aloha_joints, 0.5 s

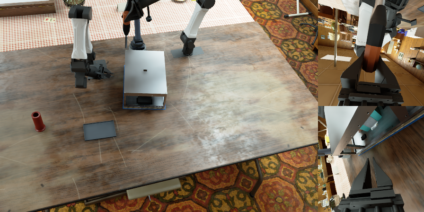R joints -15 0 140 74 51 97, 223 -197 829, -25 73 -64, 73 -29 -61, 11. L joints 83 -14 96 27 90 0, 106 -102 1090, 10 -94 -33, 99 11 0, 34. Camera 1401 -410 2071, -58 25 -78, 29 95 9
[1.455, -0.250, 1.684, 0.478, 1.566, -0.004, 0.45, -0.266, 0.006, 2.437, 1.290, 0.883, 1.688, 0.15]

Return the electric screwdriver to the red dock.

[1.407, -0.260, 1.643, 0.531, 1.563, -0.005, 0.30, -0.277, -0.007, 2.393, 1.317, 0.884, 1.612, 0.15]
